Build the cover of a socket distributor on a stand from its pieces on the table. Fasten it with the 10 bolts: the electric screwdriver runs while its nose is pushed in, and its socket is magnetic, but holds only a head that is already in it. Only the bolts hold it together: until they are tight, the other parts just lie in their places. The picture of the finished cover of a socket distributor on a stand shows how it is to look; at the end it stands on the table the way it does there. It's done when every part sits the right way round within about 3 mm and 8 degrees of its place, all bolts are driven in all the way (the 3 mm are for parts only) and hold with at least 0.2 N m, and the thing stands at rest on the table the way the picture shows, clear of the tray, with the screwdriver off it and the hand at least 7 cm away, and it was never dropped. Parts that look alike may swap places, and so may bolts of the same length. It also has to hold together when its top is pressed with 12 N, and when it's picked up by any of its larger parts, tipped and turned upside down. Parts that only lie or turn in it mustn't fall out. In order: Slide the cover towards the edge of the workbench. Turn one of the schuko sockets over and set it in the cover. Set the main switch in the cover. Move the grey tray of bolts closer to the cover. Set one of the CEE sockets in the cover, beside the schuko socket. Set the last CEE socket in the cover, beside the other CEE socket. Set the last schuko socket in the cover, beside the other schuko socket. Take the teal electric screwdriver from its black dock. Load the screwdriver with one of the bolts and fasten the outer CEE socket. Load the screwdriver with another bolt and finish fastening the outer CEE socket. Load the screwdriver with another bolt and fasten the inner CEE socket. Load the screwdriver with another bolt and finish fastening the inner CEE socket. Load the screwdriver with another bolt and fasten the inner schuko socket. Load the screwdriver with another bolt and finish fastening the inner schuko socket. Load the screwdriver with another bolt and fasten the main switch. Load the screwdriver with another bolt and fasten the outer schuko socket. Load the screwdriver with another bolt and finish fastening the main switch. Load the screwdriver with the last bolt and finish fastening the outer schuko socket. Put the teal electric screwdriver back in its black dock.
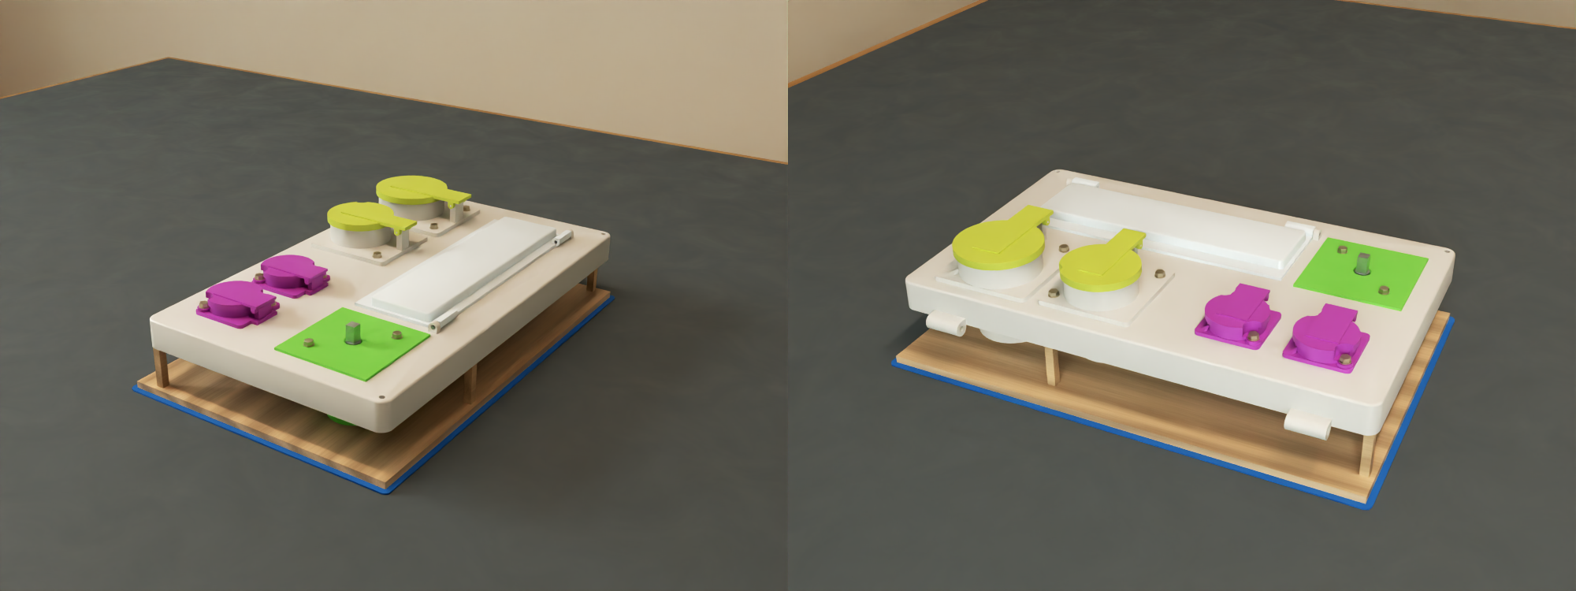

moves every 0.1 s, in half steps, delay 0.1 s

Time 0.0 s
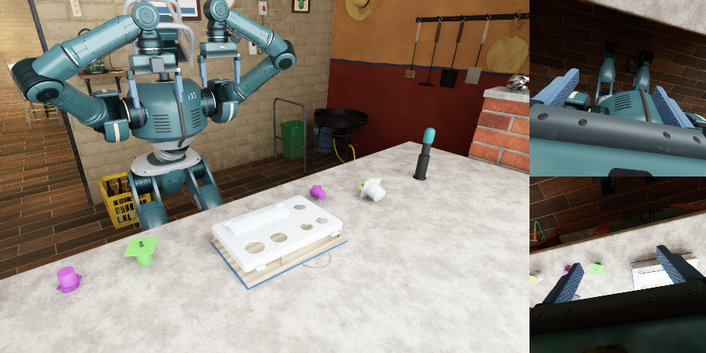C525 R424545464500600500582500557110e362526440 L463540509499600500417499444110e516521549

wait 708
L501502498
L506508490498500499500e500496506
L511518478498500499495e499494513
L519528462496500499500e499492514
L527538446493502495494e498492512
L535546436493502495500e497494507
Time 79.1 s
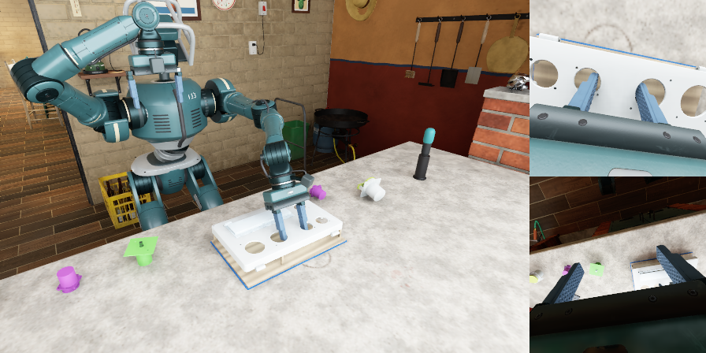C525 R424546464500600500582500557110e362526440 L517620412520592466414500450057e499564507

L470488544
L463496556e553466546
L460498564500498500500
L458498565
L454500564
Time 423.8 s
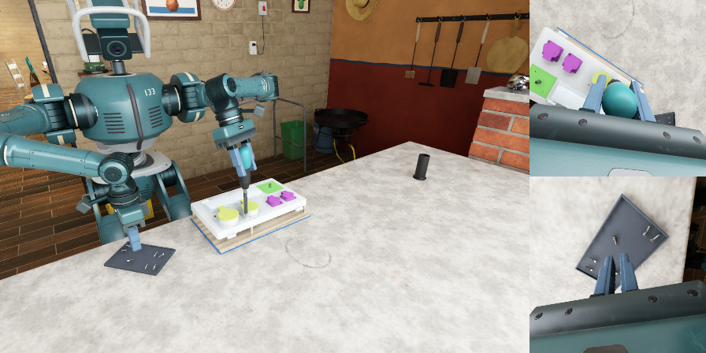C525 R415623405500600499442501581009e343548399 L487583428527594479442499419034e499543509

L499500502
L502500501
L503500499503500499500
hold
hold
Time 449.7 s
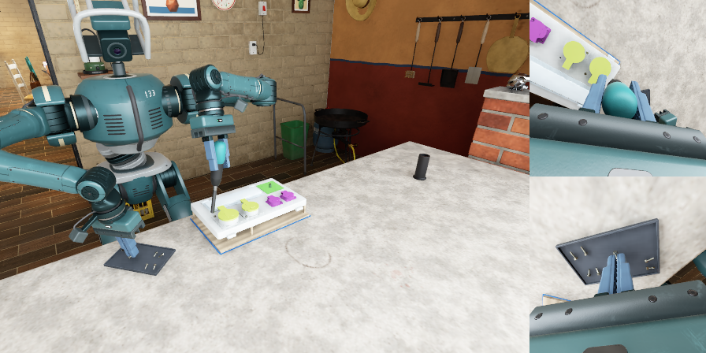C525 R413627404515597517402513512002e332556398 L464579422507593465445474420034e497548504

R500498504501412464500e471518502 L392540473480500529500
R501498503496412460500 L402546477481500527500
R499498502493414458500 L415546480482500525500
R499496502490416455500 L433540485486500520500
R499496502485418451500 L452532490490500513500
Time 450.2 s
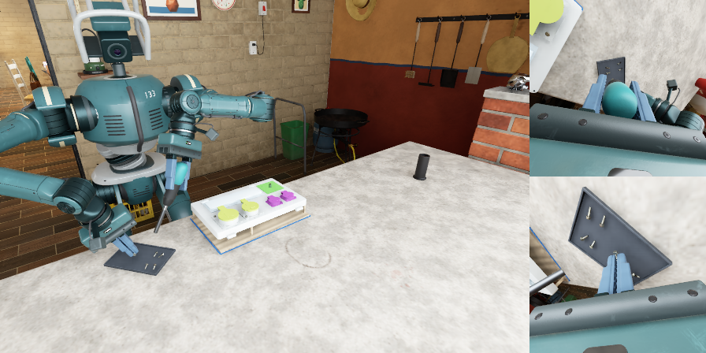C525 R412626405530590532436543437002e323563399 L440591417486586450455450426034e494560499

R500498500479420449500 L471520493493500508500
R502498501473424447500
R504496501470426445500 L498502499
R503496499467430446500e472518511
R503496499466436448500
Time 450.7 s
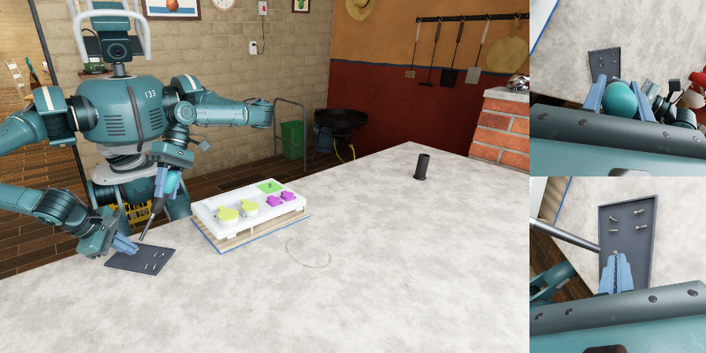C525 R413626405547580537517533407002e315570402 L436594416483583448456446428034e494562498

R502496501467444453500
R499498502472454461500
R501498503481466471500
R500500500488480482500
R500500500495492492500
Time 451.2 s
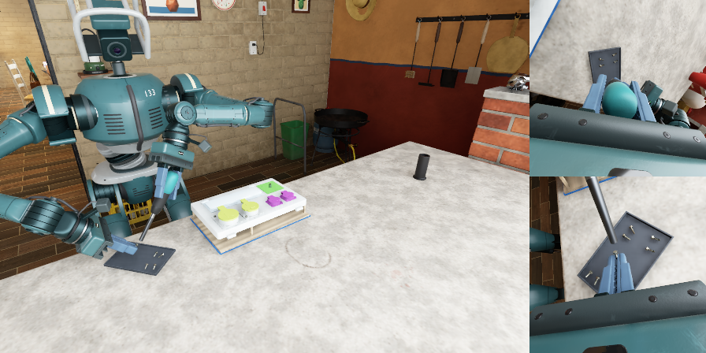C525 R413625405557571540557501418002e311574404 L436594416483584448456446428034e494562498

hold
hold
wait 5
R500500500498498499500
hold
R500500500500500500500
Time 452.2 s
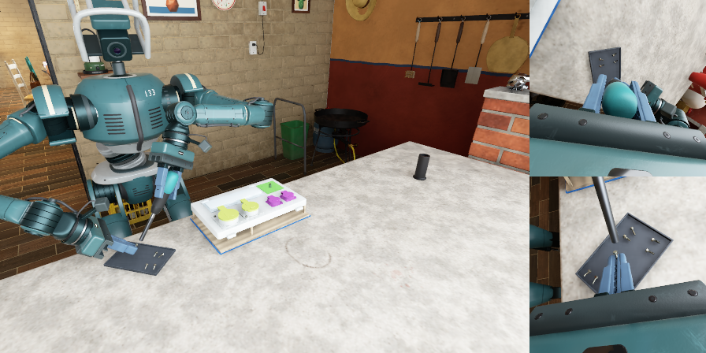C525 R413625405557571540558499419002e311574404 L436594416483584448456446428034e494562498

hold
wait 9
R500498500496498499500
R504498500491492495500
R507496498487488490500
R509496499482484486500 L500498500
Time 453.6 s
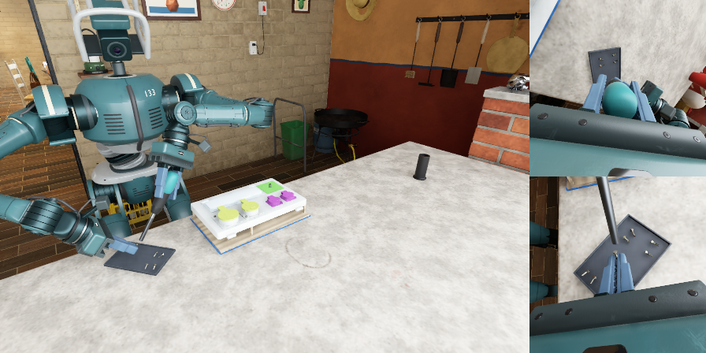C525 R414625405558571539562492422002e311575404 L436594416483584448456446428034e494562498

R509494499480484486500
R508492501484486487500
R506490502490492492500
R506492502
R504494501
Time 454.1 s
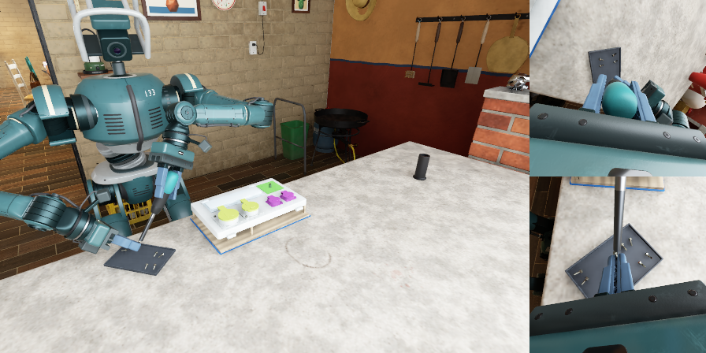C525 R416623405561571536568477431002e311575404 L436594415483583448456446428034e494562498

R504496500
R503496499507504505500
R500496500516514513500
R499498504524520516500 L501502503512478509500
R498498506524520516500 L502504505533440526500
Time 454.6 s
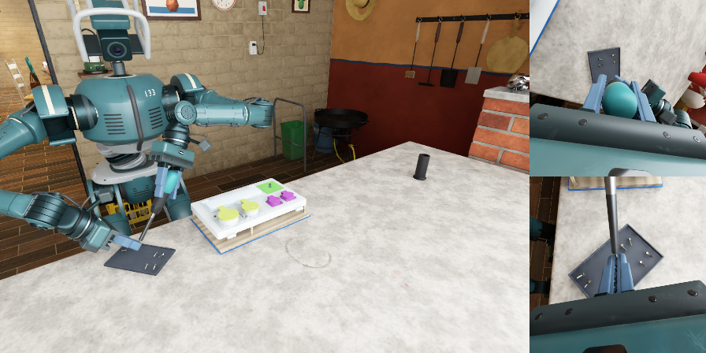C525 R416622405558571539563490423002e312574404 L436594416484585449463447423034e493562498

R496498505517514511500 L500506506548416536500
L498506510552408537500
L498504510550406537500
L496502509550406537500
L497500503527448519500
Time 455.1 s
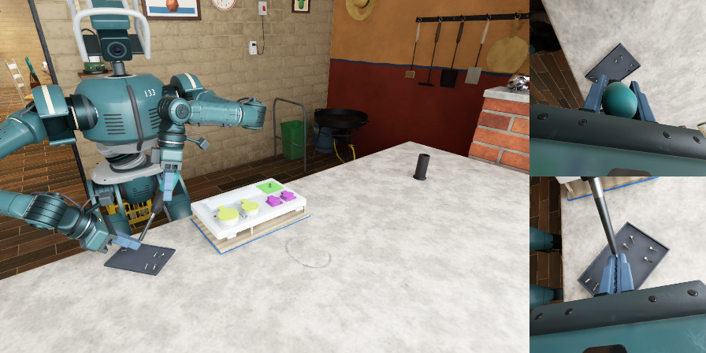C525 R415622406557571540558499419001e312574403 L435595420481596482551494414034e486561488

R500500500 L501498496484524487500
L505498491455576467500
L506496490448592463500
L502496488449592461500
L499494491449592461500
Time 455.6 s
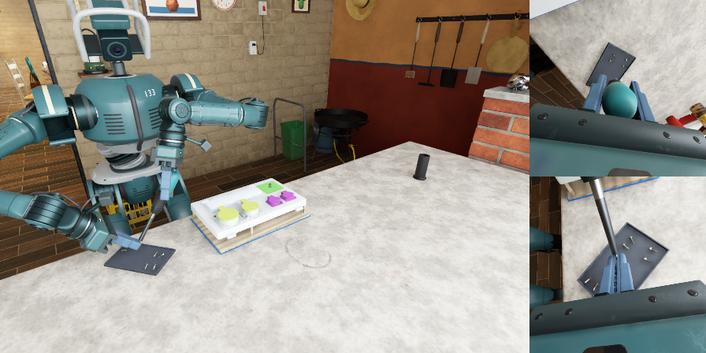C525 R415622405557571540558499419002e313574403 L436595417486590458490457410034e491561494

L497494490448592463500
L497494492448592463500
R502498501 L495494496460572470500
R501498503 L496496499482534485500
hold
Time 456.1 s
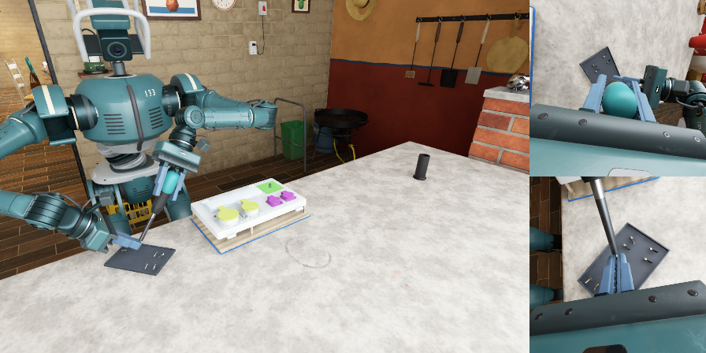C525 R416622406557571541558499419001e313574403 L435593414473575440428443461034e497565504

hold
L500500500
hold
hold
hold
hold
hold
L500500500
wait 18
R500500500500500500514
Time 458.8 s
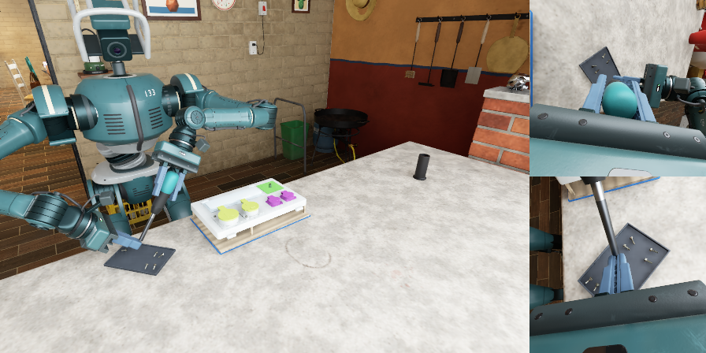C525 R416622406557571541558499419001e313574403 L435593414473575440428443460034e497565504

R500500500500500500509
hold
hold
hold
R493500495499500502500
R484500485494496504500
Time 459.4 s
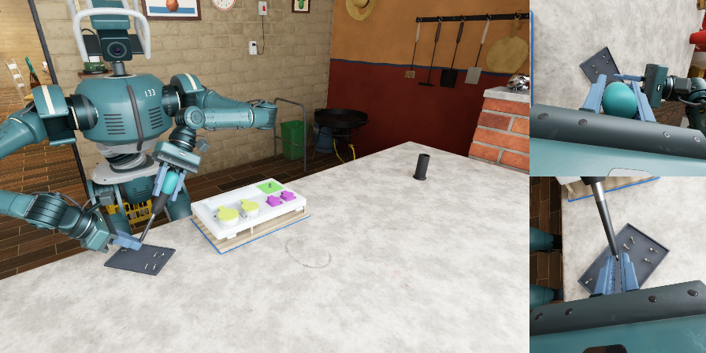C525 R416622406557571541559499419010e312574403 L435593414474575440428443460034e497565504

R489502483479486511500e514476491 L505490504501498498500
R502504488457470522500 L516478508503496497500
R513504488440458533500 L532464517507494494500
R518504481429454539500 L544454524510490491500
R521502478425450539500 L557444531513488490500
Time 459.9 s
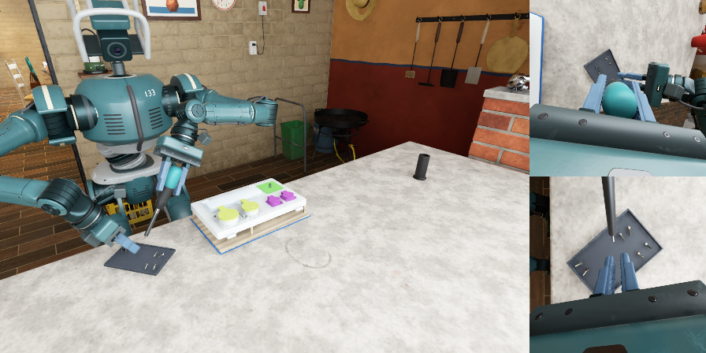C525 R416623402532592522578487439010e327565399 L440588417479579442428447455034e498559506

R521498478424448541500 L570436536516486487500e511442526
R519496478427452538500 L580440542519484484500
R519494479436458533500 L585448546520480482500
R515494484451468526500 L589458547520480482500
R510494491467478517500 L592466551522480481500
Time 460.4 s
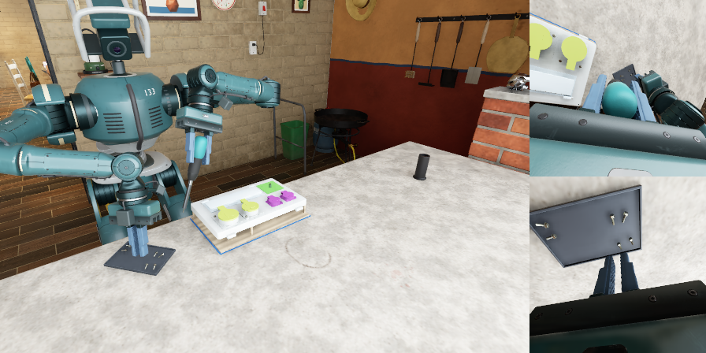C525 R422622396501593464599495488010e351555400 L461572428499589454430467437034e501545513

R506496496481486510500 L597484553523478479500
L597502553523478479500
L588522549521480480500
L571538543517484483500
L547542529513488490500
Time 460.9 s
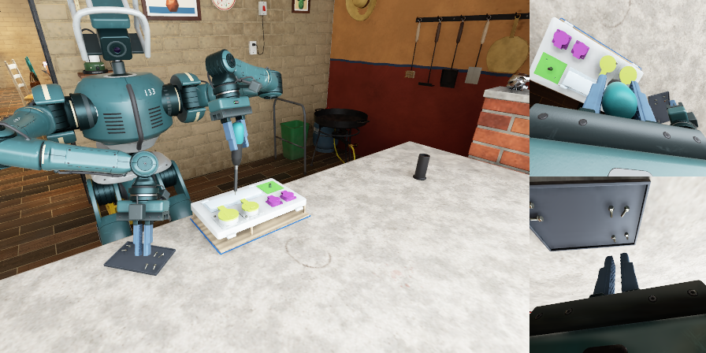C525 R423621395499588453600500497010e354554400 L486572442523594475440494421034e503543521

L521536512
L505524504
hold
L498500499
hold
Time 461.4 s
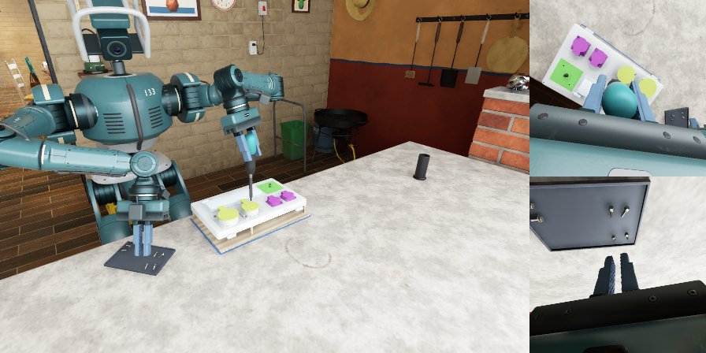C525 R423621395499588453600500497010e354554400 L491579445527594480443499418034e504546523

hold
hold
hold
L500498500501500498500
hold
hold
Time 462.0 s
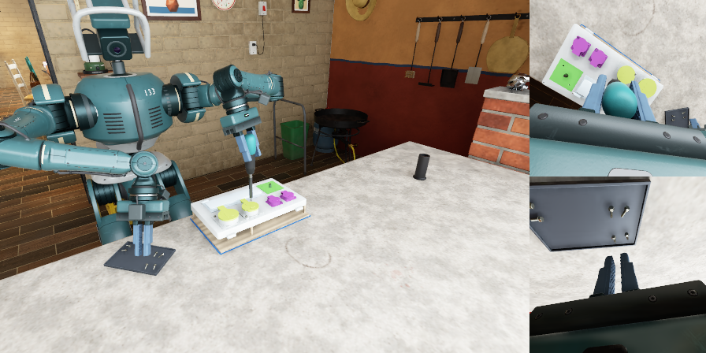C525 R423621395499588453600500497010e354554400 L491579444528594480443499418034e504545522

hold
hold
hold
hold
hold
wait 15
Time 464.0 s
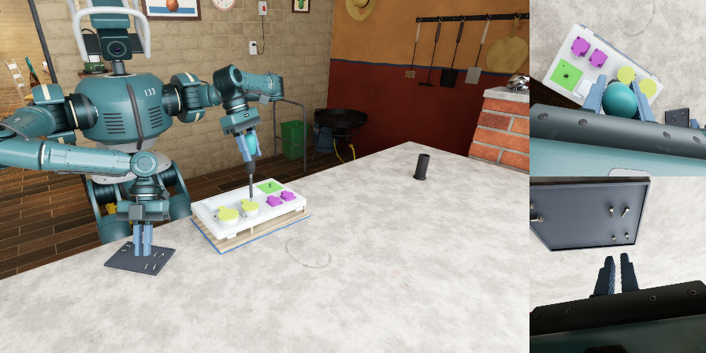C525 R423621395499588453600500497010e354554400 L491579444528594480443499418034e504545522

hold
hold
hold
hold
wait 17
L499502502
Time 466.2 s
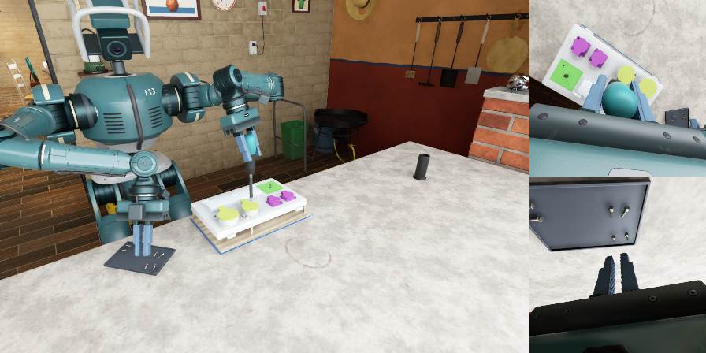C525 R423621395499588453600500497010e354554400 L491579444528594480443499418034e504545522

L499510502
L500516504
L501516503
L500512500
hold
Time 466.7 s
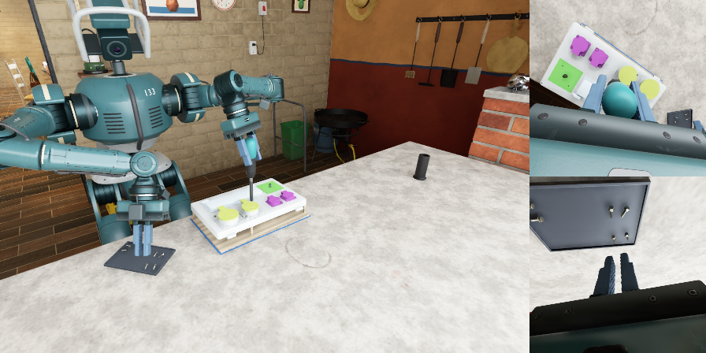C525 R423621395499588453600500497010e354554400 L491583445528594480443499418034e504547523

hold
hold
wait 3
L499502502
L499508502
L500510500
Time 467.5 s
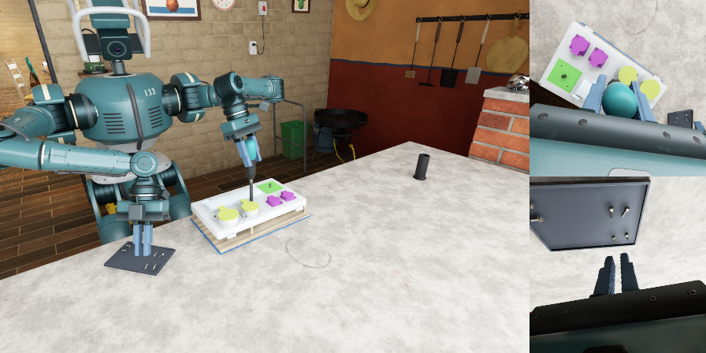C525 R423621395499588453600500497010e354554400 L491584445528594480443499418034e504548524

L500508500
L500510500
hold
hold
hold
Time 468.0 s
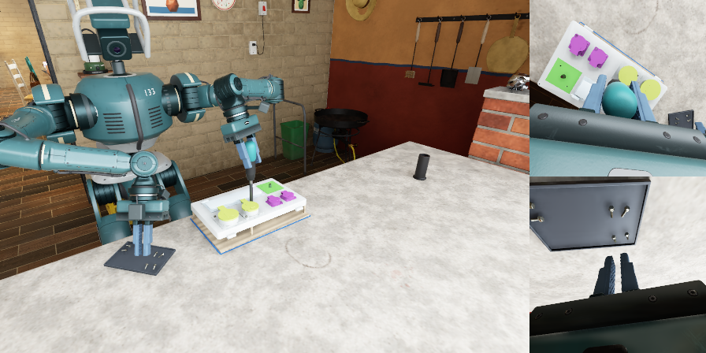C525 R423621395499588453600500497010e354554400 L491585445528594480443499418034e504548523

hold
L500510500
hold
hold
hold
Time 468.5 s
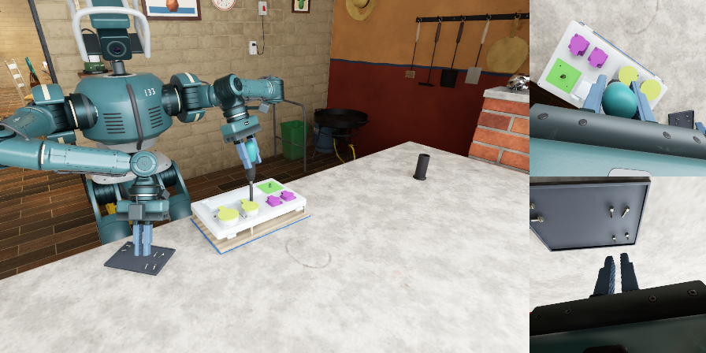C525 R423621395499588453600500497010e354554400 L491585445528594480443499418034e504548523

L500510500
hold
R500504500
R500516500
R500528500499502502500
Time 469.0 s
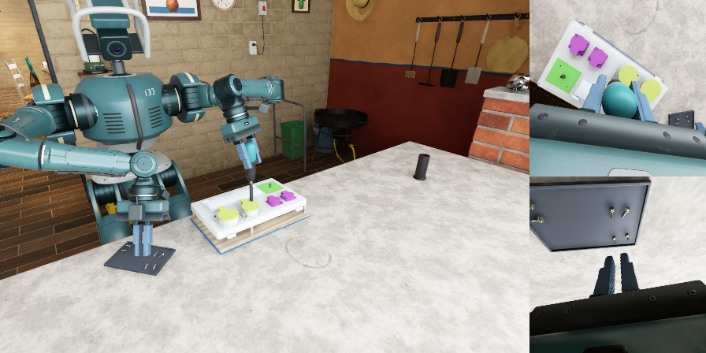C525 R423623395499588453600500497010e354554400 L491585445528594480443499418034e504548523

R501534498 L500510500
R502536494500502500500
R503526493
R500516494500500500490
L500510500
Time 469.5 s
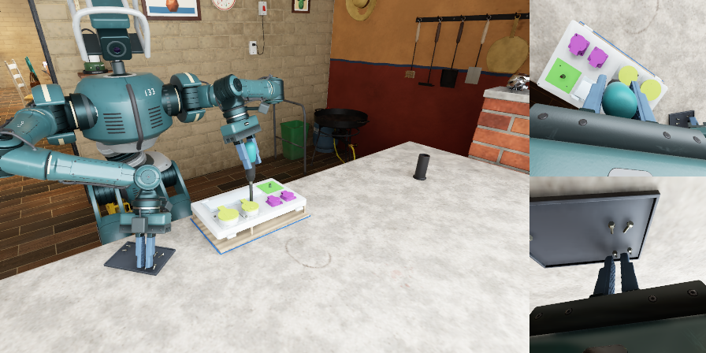C525 R423630394497588453600501495007e355558401 L491585445528594480443499418034e504548523

hold
hold
R502500501
R502500505 L500510500
R502500511
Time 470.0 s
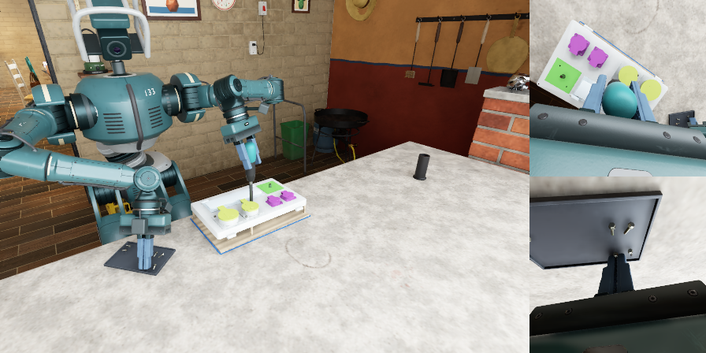C525 R423630394497588453600500495002e356559401 L491585445528594480443499418034e504548523

R499500513
R500500511
L500510500
R501502503504500500515
R500504500526500499507
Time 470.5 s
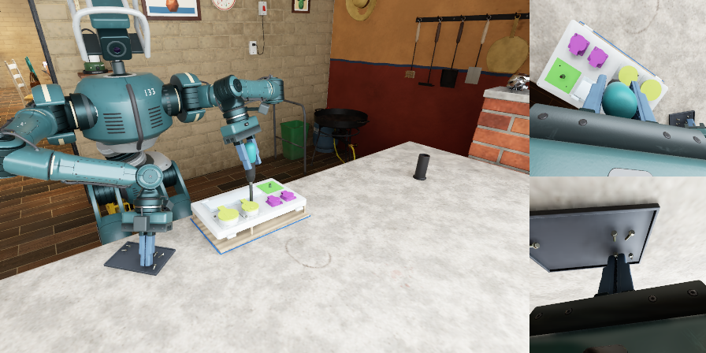C525 R423630397498589454600500495006e356559401 L491586445528594480443499418034e504548523

R501506498548500497500
R500508500557500496500 L500510500
R497508501553500497500
R499506502535500499500
R499504502520500499493
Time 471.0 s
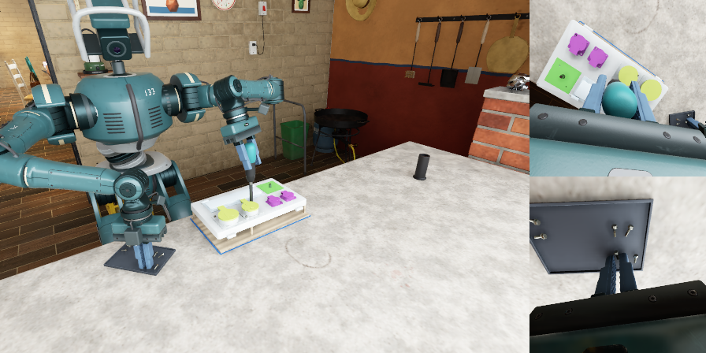C525 R423631396500600496600500495008e349562400 L491586445528594480443499418034e504548523

L500510500
hold
hold
hold
L500510500
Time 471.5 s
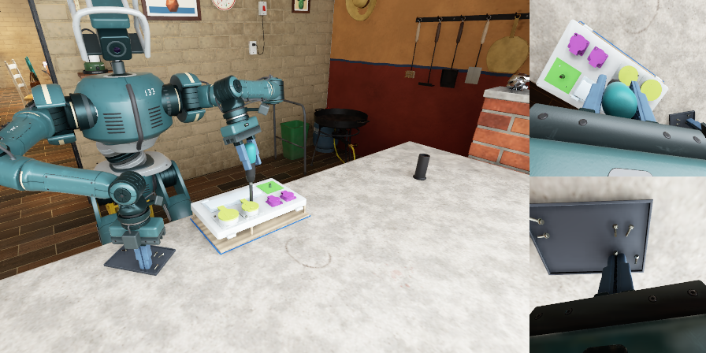C525 R423631397500600499600500495002e349563400 L491586445528594480443499418034e504549523

hold
hold
hold
L500510500
hold
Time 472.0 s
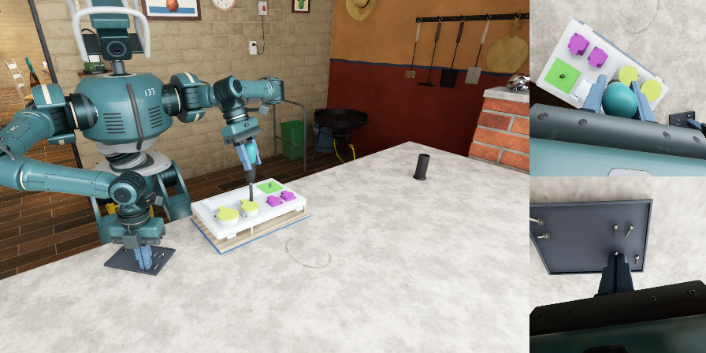C525 R423631397500600499600500495002e349563400 L491586445528594480444499417034e504549523

L500510500
hold
hold
hold
hold
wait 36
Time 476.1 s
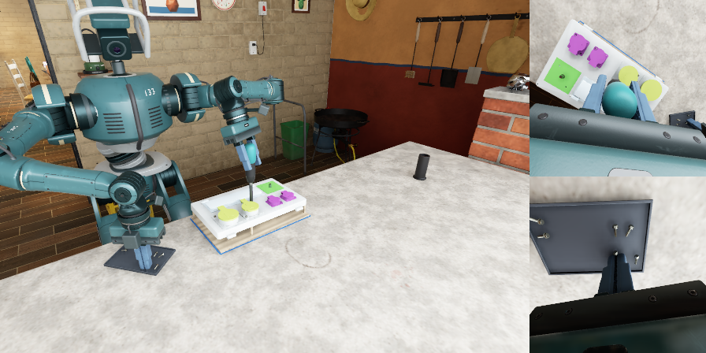C525 R423631397500600499600500495002e349563400 L491586445528594480443499418034e504549523

hold
hold
hold
hold
R503500499 L500508500
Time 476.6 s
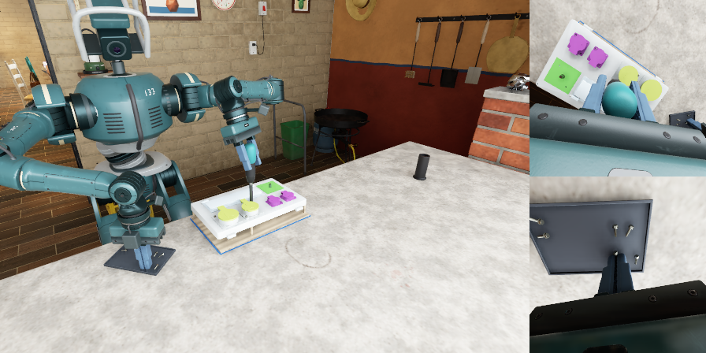C525 R423631397500600499600500495002e349563400 L491586445528594480443499418034e504549523

R500490500503504499500 L500494500
R497478503508510497500 L497478501501500503500
R487478512525528486500 L485460494498500506500
R479486522543550478500 L467446485495500509500
R473494526554564472500 L438464465490500513500
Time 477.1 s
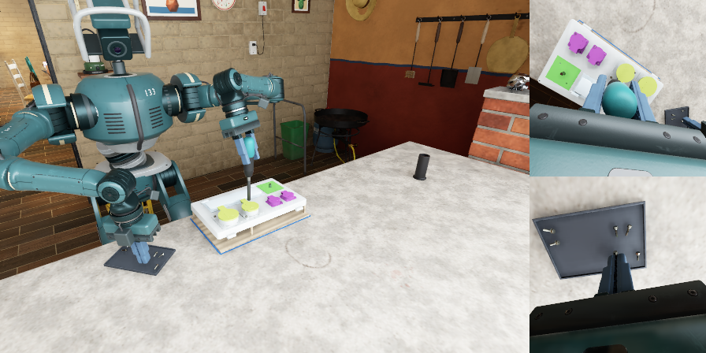C525 R420627399511598516596493473002e340565399 L487578443524594478443495418034e504546521

R473494526560570467500 L416488450485500522500
R475492520557566469500 L405506446482500525500
R479490515549558474500 L404518448480500524500
R485492511535542481500 L404526450482500525500
R491496507522528487500 L406530450482502525500
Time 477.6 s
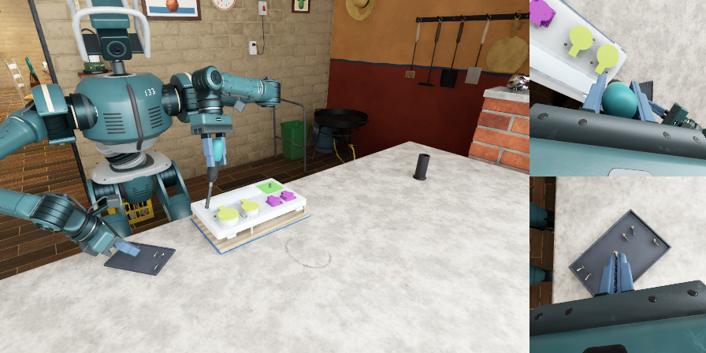C525 R413625404552575540563497423002e314574403 L462581430503593463447470421034e500550509

R495498502511514494500 L410534450482502523500
L416538450483500521500
L425538456486500520500
L436536465487500516500
L454528476489500513500
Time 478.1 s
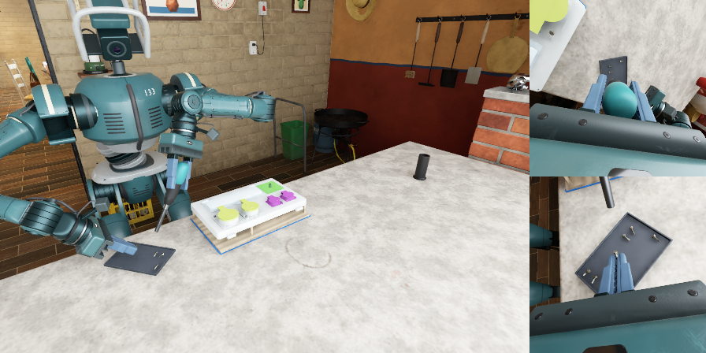C525 R413625405557572541558500419002e311574404 L440591417486586450455450426034e495560499

L470520484493500508500
L486510492496500505500
hold
hold
hold
